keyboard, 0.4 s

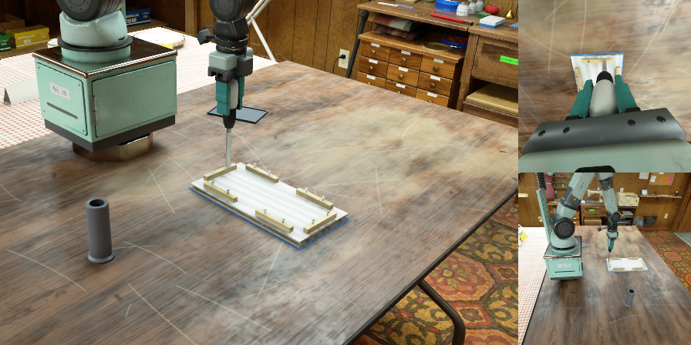R -41 482 1239, 0 100 0, 56 0 83, 35. Camera 655, 2 46 89, 100 -5 0

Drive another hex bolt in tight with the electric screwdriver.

> d32 r16 s3 x10
